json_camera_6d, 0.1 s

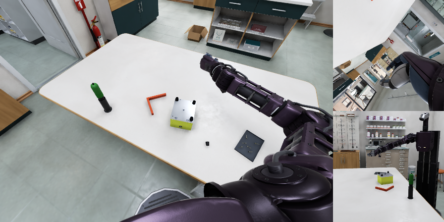R 209 -242 637, 44 -67 60, -89 -24 39, 17, tips 13 19 104, 13 60 105, 5 36 62, -8 33 56, -18 33 50. Base. Head -18 54. Camera 1435, 0 -59 -81
{"arm": {"position": [0.209, -0.242, 0.637], "rotation": [0.117, 0.705, 0.700, -0.890, -0.238, 0.389], "gripper": 0.017, "thumb": [0.013, 0.019, 0.104], "index": [0.013, 0.060, 0.105], "middle": [0.005, 0.036, 0.062], "ring": [-0.008, 0.033, 0.056], "little": [-0.018, 0.033, 0.050]}, "base": [0.000, 0.000, 0.000], "head": [-0.316, 0.941]}

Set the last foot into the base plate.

{"arm": {"position": [0.209, -0.196, 0.649], "rotation": [0.055, 0.820, 0.569, -0.898, -0.209, 0.388], "gripper": 0.017, "thumb": [0.013, 0.019, 0.104], "index": [0.013, 0.060, 0.105], "middle": [0.005, 0.036, 0.062], "ring": [-0.008, 0.033, 0.056], "little": [-0.018, 0.033, 0.050]}, "base": [0.000, 0.000, 0.000], "head": [-0.315, 0.941]}
